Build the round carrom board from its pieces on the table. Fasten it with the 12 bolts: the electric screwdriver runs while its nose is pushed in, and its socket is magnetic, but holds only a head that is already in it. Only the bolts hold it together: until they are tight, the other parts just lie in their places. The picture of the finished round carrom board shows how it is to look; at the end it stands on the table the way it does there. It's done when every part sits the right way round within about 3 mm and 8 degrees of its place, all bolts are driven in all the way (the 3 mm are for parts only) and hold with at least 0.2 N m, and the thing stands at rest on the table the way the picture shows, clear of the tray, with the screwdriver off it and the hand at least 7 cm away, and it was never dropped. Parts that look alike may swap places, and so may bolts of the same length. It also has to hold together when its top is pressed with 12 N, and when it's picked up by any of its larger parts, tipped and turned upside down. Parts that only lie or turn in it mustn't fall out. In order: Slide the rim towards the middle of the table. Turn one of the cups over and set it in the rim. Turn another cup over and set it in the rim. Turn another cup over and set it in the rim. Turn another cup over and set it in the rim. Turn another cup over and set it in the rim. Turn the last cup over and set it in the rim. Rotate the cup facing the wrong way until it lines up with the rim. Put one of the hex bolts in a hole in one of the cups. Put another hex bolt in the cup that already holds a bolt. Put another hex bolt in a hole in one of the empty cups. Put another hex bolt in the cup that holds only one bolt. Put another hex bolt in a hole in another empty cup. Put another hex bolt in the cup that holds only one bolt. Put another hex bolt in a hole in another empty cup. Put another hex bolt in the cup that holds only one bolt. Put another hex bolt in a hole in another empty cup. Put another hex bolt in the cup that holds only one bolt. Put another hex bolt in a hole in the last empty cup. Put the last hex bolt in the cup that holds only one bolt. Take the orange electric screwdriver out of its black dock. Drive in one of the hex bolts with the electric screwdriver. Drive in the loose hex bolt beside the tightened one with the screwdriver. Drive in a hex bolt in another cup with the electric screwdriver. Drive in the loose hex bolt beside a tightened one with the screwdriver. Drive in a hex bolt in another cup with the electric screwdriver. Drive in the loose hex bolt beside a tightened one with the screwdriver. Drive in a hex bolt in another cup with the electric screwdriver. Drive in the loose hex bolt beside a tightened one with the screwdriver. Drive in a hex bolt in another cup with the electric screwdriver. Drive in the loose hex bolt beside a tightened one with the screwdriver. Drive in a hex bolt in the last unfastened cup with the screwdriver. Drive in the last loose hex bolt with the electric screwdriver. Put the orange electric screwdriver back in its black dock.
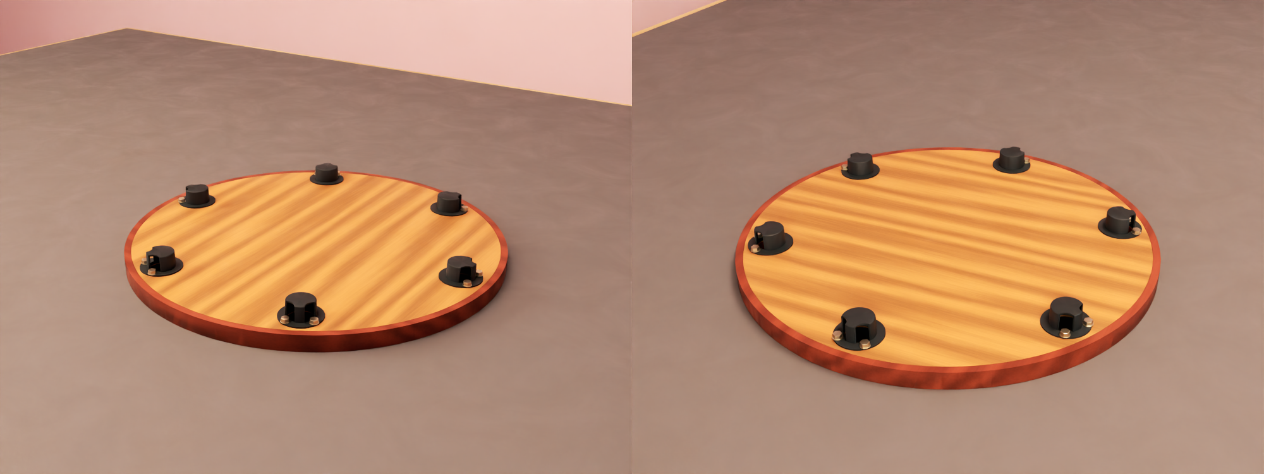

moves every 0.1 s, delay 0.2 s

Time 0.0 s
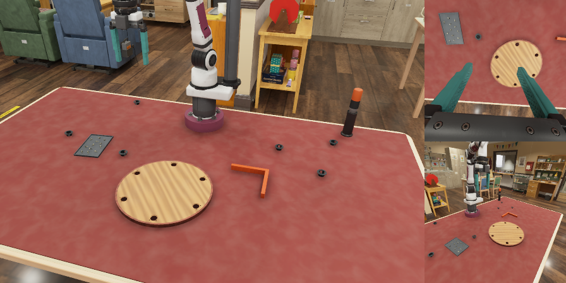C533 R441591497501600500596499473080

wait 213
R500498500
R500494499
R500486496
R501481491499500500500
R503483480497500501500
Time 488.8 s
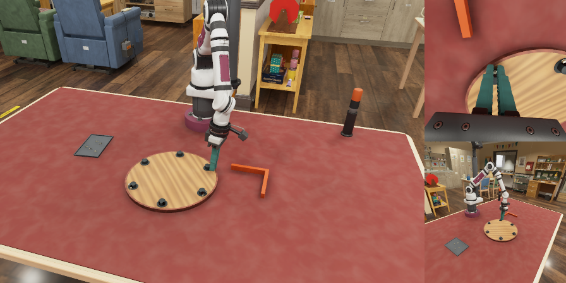C533 R503679480488599500462495408006

R500501499
hold
hold
R500502500
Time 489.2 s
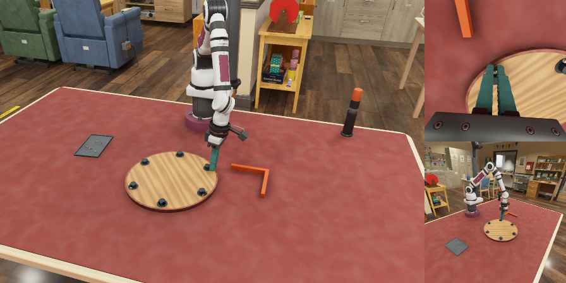C533 R503679480488599500462496408006

hold
R500501500
hold
hold
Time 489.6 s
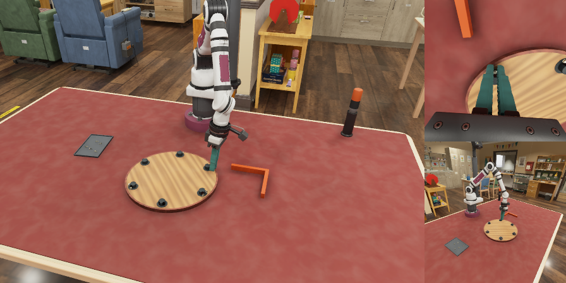C533 R503679480488599500462495408006

hold
hold
hold
R500501500500500500514
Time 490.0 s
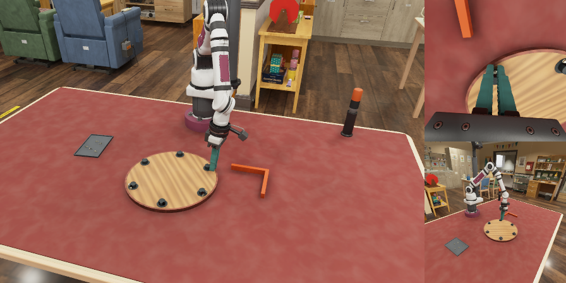C533 R503679480488599500462495408006

R500501500500500500506
hold
hold
hold
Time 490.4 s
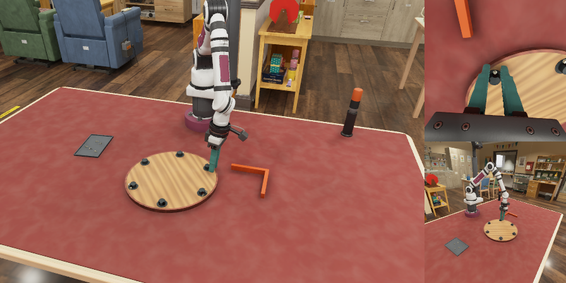C533 R503680480488599500462495408016

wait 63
R500499500
R501495499
R502488499
R501479499
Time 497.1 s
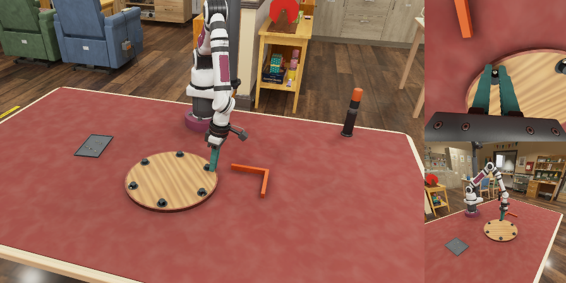C533 R503679480488599500462495408012

R498473499502502499500
R493472497506504497500
R488478495509507495500
R483488494512509494500
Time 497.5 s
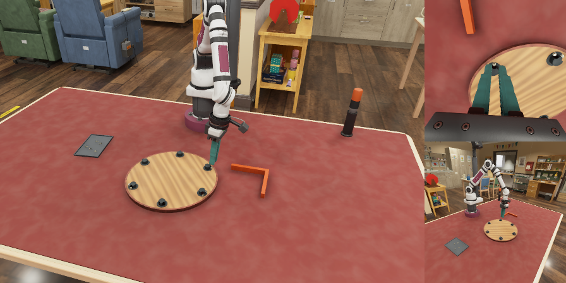C533 R502669479490599503459499409012

R479496494513510492500
R477499495513511490500
R477499495512511489500
R476499496511511489500
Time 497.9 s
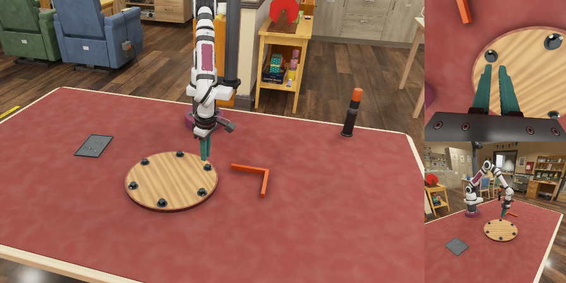C533 R494666477504598521448520417012

R476499497510511488500
R477500497509512487500
R477500497507512486500
R477500498506512486500
